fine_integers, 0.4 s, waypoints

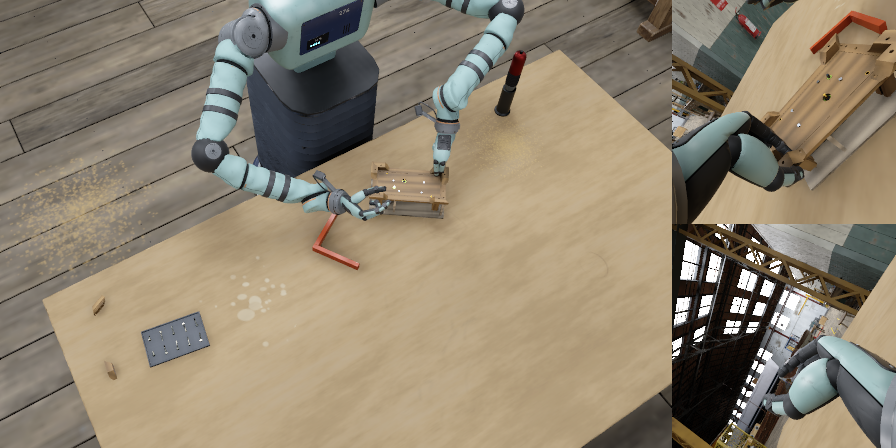R 583 -135 199, 27 86 43, 95 -32 4, 16, tips 13 20 104, 13 59 105, 5 36 62. L 524 83 83, 2 1 -100, -80 60 -1, 9, tips 13 -24 104, 13 -52 105, 6 -38 53. Base. Camera 1254 -688 1492, -44 27 -86, 53 85 0
58274,-13528,19894,-10297,-7983,-16868,1558,1271,1957,10398,1265,5931,10527,550,3617,6247,52419,8322,8263,-13902,27957,-20,850,1298,-2386,10439,1309,-5214,10506,568,-3779,5281,0,0,0

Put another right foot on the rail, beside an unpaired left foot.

58304,-13529,19929,-10300,-7980,-16867,1586,1285,1935,10401,1253,5916,10525,479,3635,6186,52419,8298,8240,-13904,27959,-12,1594,1298,-1986,10439,1315,-5961,10496,568,-3777,5820,7,-32,-1
